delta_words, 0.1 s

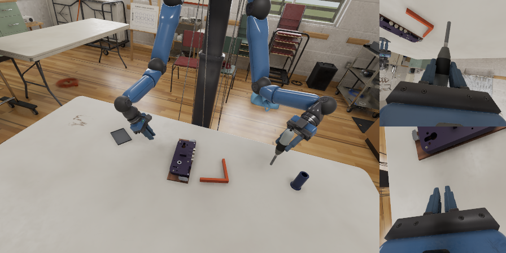R -144 657 698, 51 86 5, -20 18 -96, 14. L 416 488 515, -67 62 -41, 53 1 -85, 34. Base. Camera 724, 5 64 77, 100 -8 0

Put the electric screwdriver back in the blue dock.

R right 0 L right 49 up 8 near 7 ccw 7 close 10 B500500500
